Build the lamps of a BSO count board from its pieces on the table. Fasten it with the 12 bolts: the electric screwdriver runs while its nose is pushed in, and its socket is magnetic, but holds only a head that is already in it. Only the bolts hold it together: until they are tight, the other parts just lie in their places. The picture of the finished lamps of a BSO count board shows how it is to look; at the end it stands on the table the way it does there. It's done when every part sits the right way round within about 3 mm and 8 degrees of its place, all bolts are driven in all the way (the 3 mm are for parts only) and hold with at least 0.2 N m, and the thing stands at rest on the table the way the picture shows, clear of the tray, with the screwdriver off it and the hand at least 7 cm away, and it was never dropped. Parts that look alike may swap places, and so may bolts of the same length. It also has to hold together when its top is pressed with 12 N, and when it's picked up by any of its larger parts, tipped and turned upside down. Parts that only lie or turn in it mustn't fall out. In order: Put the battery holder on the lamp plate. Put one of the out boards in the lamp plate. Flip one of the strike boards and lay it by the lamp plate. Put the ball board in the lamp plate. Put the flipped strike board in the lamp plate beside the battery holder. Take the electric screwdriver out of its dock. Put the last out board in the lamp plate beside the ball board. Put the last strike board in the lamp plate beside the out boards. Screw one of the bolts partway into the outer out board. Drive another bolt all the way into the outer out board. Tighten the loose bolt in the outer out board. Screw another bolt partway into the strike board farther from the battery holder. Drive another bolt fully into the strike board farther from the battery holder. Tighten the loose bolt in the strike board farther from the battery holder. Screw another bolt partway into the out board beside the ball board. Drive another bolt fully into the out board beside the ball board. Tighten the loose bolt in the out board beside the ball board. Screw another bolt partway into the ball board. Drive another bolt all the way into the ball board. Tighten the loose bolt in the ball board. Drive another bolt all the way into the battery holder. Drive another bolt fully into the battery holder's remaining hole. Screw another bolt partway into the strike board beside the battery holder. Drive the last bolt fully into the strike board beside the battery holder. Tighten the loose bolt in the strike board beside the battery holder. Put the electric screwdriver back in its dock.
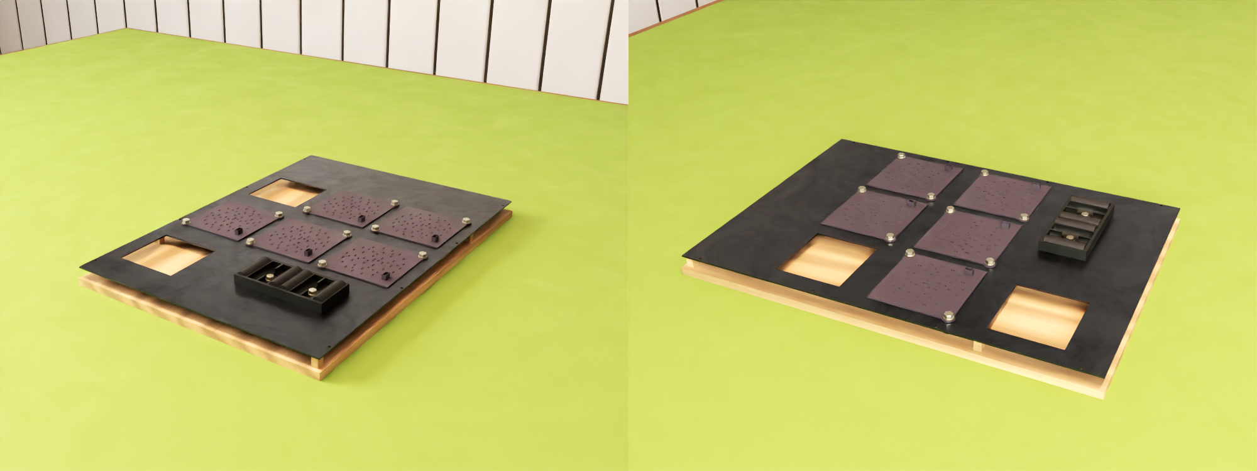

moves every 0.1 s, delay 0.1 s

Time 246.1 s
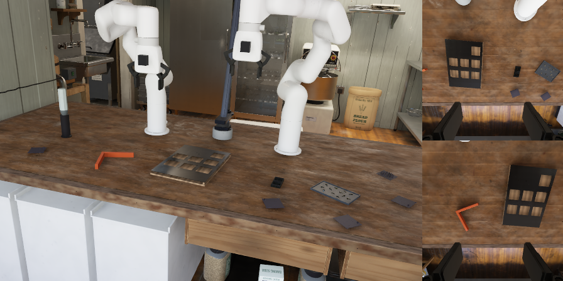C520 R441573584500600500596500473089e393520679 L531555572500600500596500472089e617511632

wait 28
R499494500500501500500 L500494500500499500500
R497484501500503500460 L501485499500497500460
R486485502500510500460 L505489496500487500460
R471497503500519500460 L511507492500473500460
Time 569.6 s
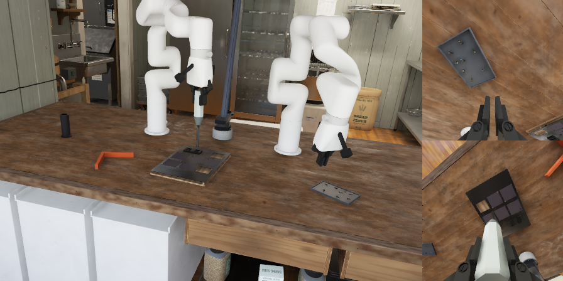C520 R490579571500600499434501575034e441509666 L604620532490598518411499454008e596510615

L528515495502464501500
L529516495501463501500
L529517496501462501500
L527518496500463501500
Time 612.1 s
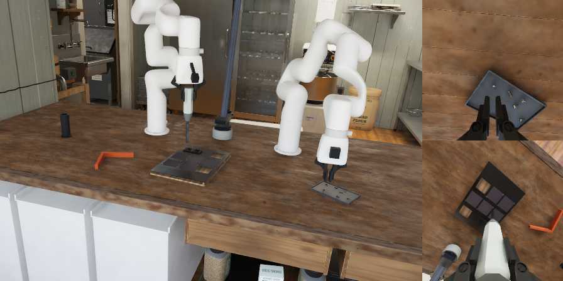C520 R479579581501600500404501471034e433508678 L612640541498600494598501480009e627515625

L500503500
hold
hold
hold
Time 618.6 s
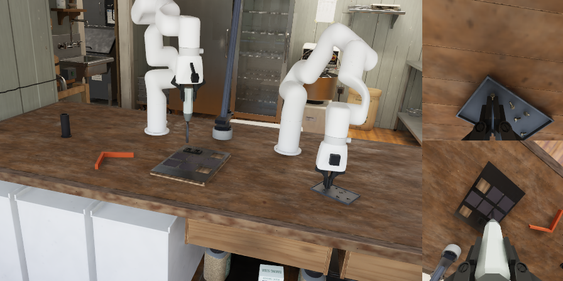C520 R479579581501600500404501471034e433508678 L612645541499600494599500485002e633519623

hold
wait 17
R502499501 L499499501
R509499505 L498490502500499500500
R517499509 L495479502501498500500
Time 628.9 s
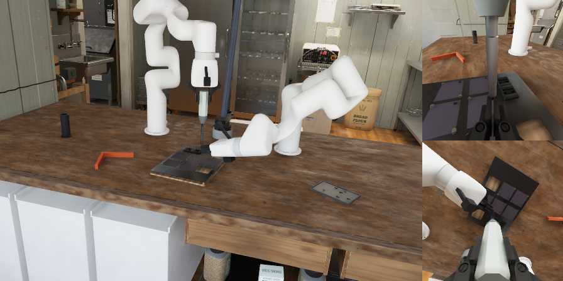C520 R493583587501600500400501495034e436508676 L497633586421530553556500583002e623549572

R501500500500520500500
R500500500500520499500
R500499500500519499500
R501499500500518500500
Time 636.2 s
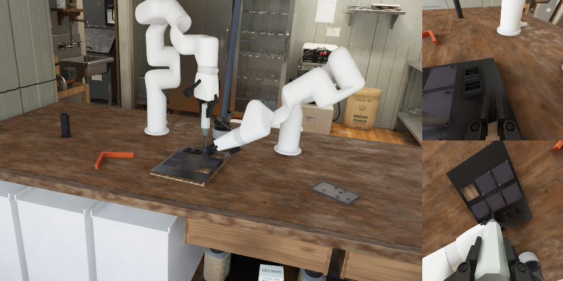C520 R496596589501600500434501575034e438508675 L504640605430554547556500583012e619542576

hold
hold
R500499500 L500503500
hold
hold
R500500500
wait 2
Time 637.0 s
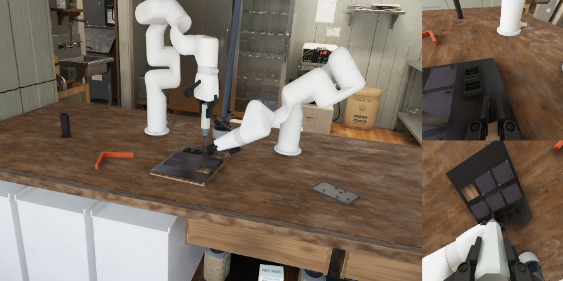C520 R496597589501600500434501575034e438508675 L504640605430554547556500583012e620542575

R500499500
hold
R500500500
hold
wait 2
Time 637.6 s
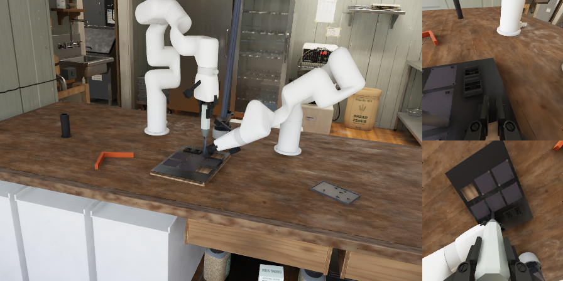C520 R496597589501600500434501575034e438508675 L504640605430554547556500583012e620542575

hold
hold
hold
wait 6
R500500500
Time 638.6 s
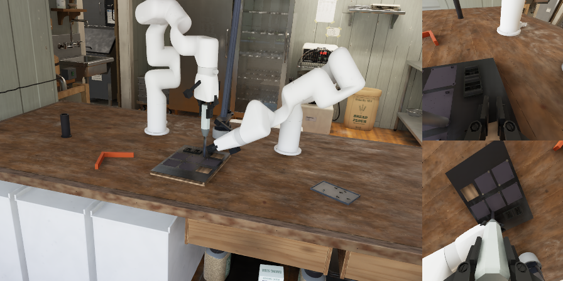C520 R496597589501600500434501575034e438508675 L504640605430554547556500583012e620542575

hold
R500500500
R500500500
hold
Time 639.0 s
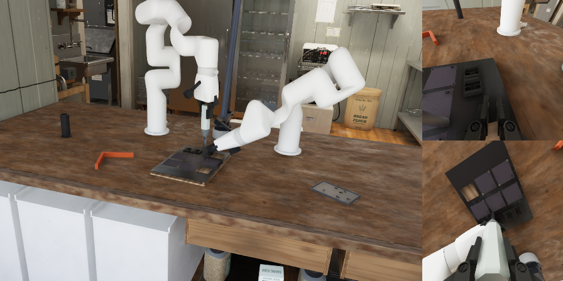C520 R496597589501600500434501575034e438508675 L504640605430554547556500583012e620542575

hold
R500499501
hold
R500500500500500501500
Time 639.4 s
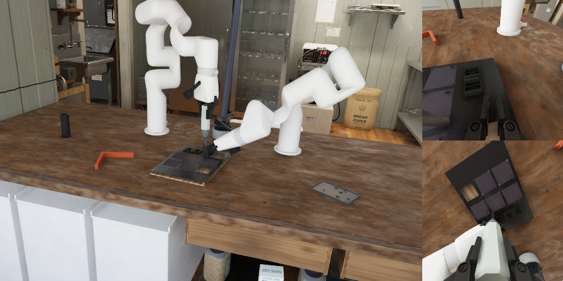C520 R496597589501600499434501575034e438508675 L504640605430554547556500583012e620542575

hold
hold
hold
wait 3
R500500500
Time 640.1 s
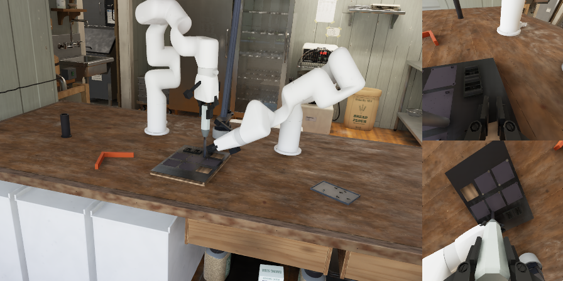C520 R497597589501600500434501575034e438508675 L504640605430554547556500583012e620542575

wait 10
R499501500
R499502500
R499504500
R500505500
R500505500
L500502500
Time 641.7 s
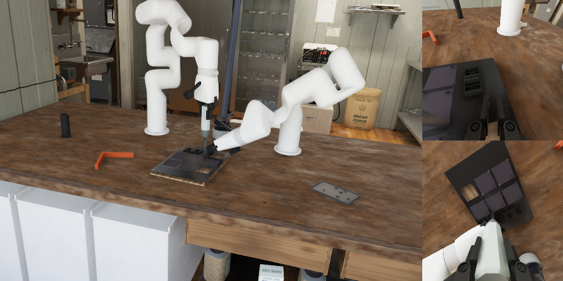C520 R497598589501600500434501575034e439508674 L504640605430554547556500583012e620542575

hold
R499504501
hold
hold
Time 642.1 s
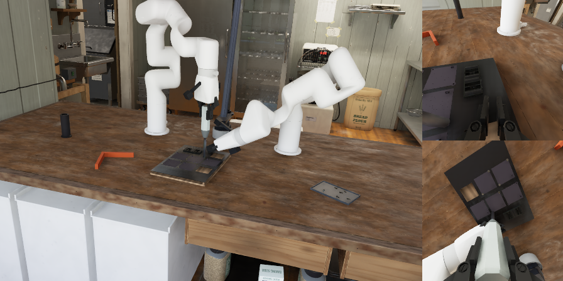C520 R497598589501600500434501575034e439508674 L504640605430554547556500583012e620542575

hold
hold
hold
hold
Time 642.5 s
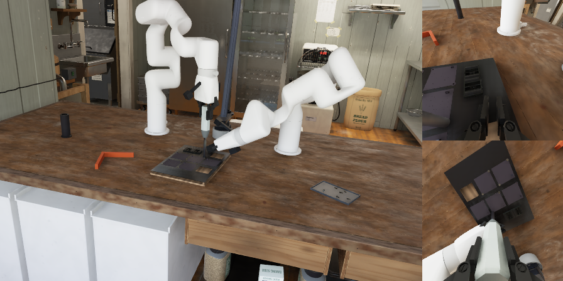C520 R497598589501600500434501575034e439508674 L504640605430554547556500583012e620542575

hold
hold
hold
hold
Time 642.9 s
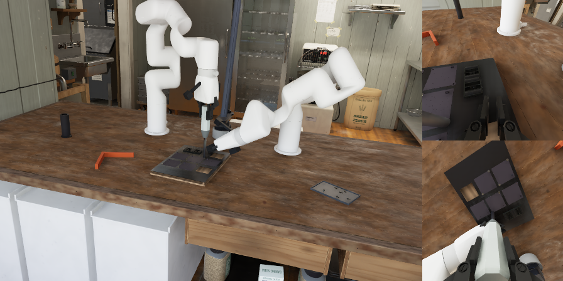C520 R497598589501600500434501575034e439508674 L504640605430554547556500583012e620542575

hold
hold
hold
hold
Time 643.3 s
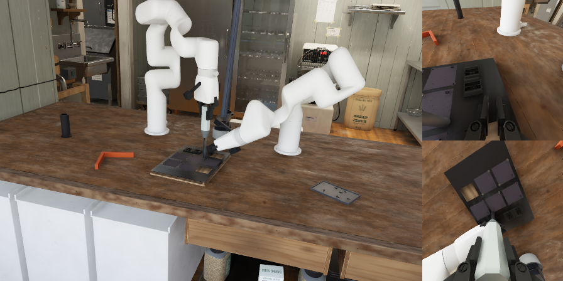C520 R497598589501600500434501575034e439508674 L504640605430554547556500583012e620542575

hold
hold
hold
hold
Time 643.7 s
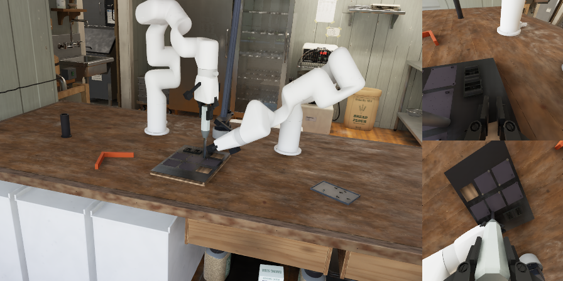C520 R497599589501600500434501575034e439508674 L504640605430554547556500583012e620542575

hold
hold
R500503500
hold
R500504500
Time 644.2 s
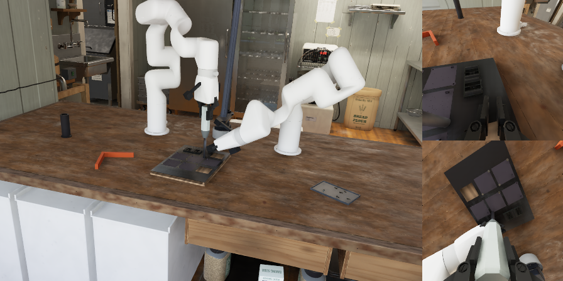C520 R497599589501600500434501575034e439508674 L504640605430554547556500583012e620542575

hold
R499505501
hold
R499505501
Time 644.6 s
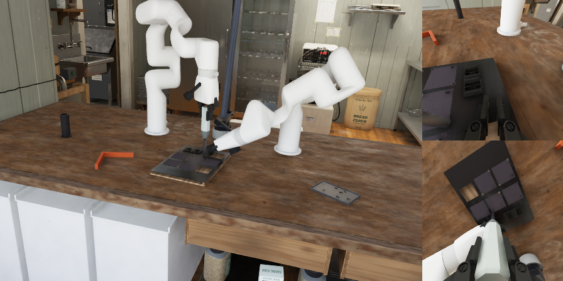C520 R497599589501600500434501575034e439508674 L504640605430554547556500583012e620542575

R500505500
hold
hold
hold
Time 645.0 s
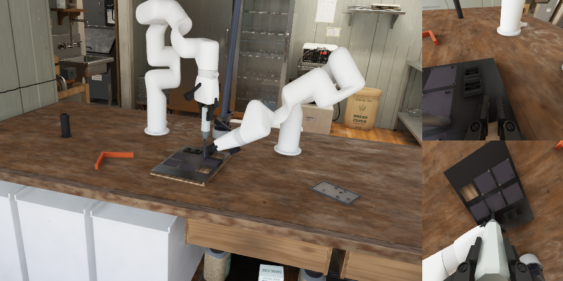C520 R497599589501600500434500575034e439508674 L504640605430554547556500583012e620542575

R499504501
hold
hold
hold
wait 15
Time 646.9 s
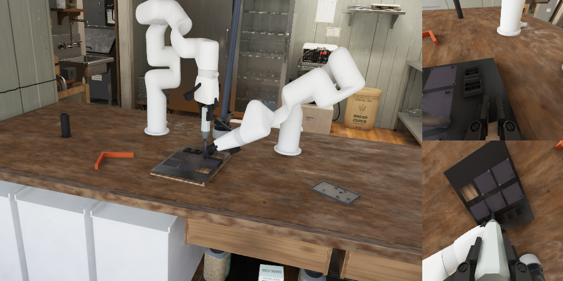C520 R497599589501600500434501575034e439508674 L504640605430554547556500583012e620542575

hold
R499503501
R499502500
R499500500
R499499500
R499498501
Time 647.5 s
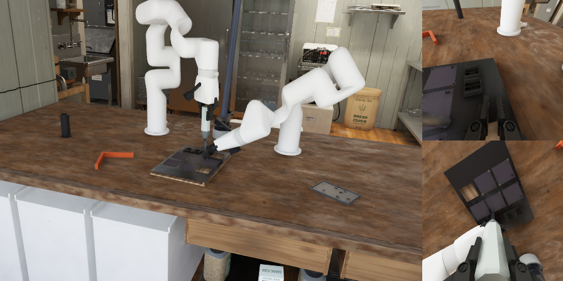C520 R497599589501600500434501575034e439508674 L504640605430554547556500583012e620542575

R499498501
R500495500
R500492499
R499488499
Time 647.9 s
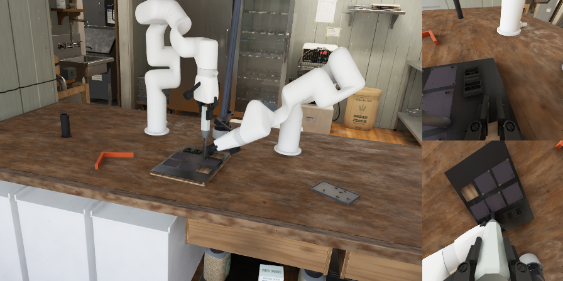C520 R496598589501600499434501575034e438508675 L504640605430554547556500583012e620542575

R496484497
R488489494
R478495488
R472498486
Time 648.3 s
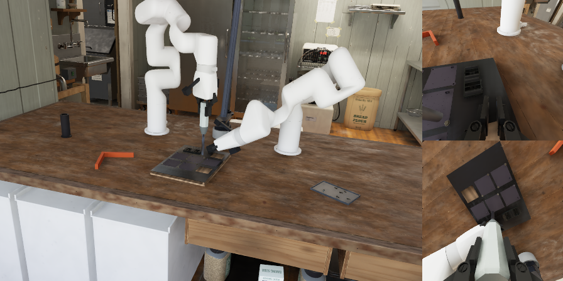C520 R492594587500600500434500575034e437508676 L504640605430554547556500583012e620542575

R471499487
R475499489
R480500490
R488503494
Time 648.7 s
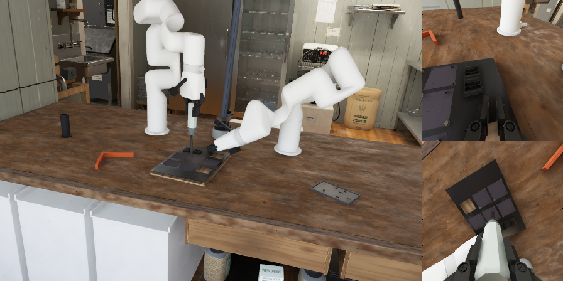C520 R481594582501600500434501575034e436508676 L504640605430554547556500583012e620542575

R495505498
R499504500
hold
hold
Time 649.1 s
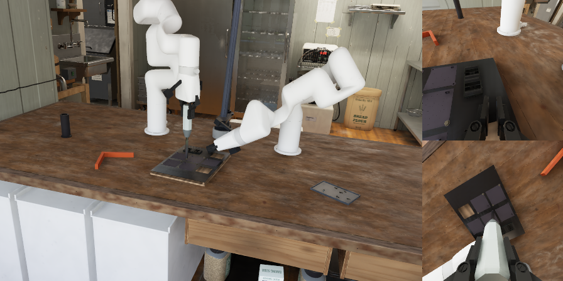C520 R479596581500600500434501575034e436508675 L504640605430554547556500583012e620542575

hold
hold
R500499500
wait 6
R500500500
L500503500
R500501501
